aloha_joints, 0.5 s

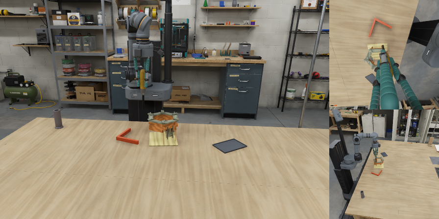R joints 3 -25 -2 98 -33 102 32, 456 85 300, 0 -2 -100, -66 -75 1, 30. Torso joints 679. Base. Camera 1675 315 595, -94 -9 -33, -10 100 0
[0.050, -0.442, -0.043, 1.718, -0.572, 1.776, 0.562, 0.23, 0.679, 0.000, 0.000, 0.000]

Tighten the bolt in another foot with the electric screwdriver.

[0.038, -0.444, -0.041, 1.716, -0.572, 1.775, 0.576, 0.16, 0.679, 0.000, 0.000, 0.000]
